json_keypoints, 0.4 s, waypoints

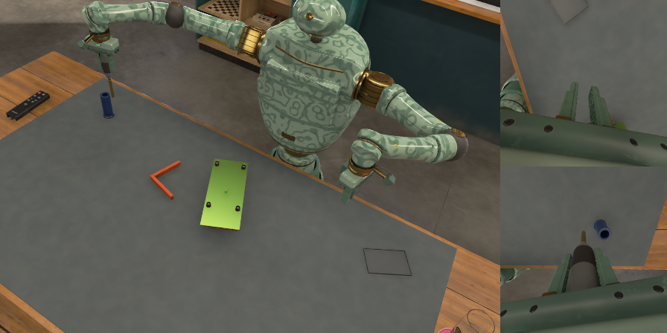R 389 -685 1030, -2 2 -100, 22 -97 -2, 33. L 442 323 1023, 1 0 -100, 97 -26 1, 18. Base. Camera 1310 405 1930, -63 -30 -71, -51 85 9
{"right": {"points": [390.9, -687.6, 1149.6, 383.0, -659.8, 1030.2, 394.7, -711.0, 1029.1]}, "left": {"points": [441.7, 323.2, 1142.6, 460.8, 318.3, 1022.7, 424.0, 328.1, 1022.5]}, "base": [0.0, 0.0, 0.000]}

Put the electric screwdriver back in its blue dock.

{"right": {"points": [386.7, -743.1, 1154.2, 379.5, -722.1, 1034.3, 390.1, -764.1, 1034.1]}, "left": {"points": [442.0, 323.9, 1142.2, 461.0, 318.9, 1022.3, 424.2, 328.7, 1022.2]}}
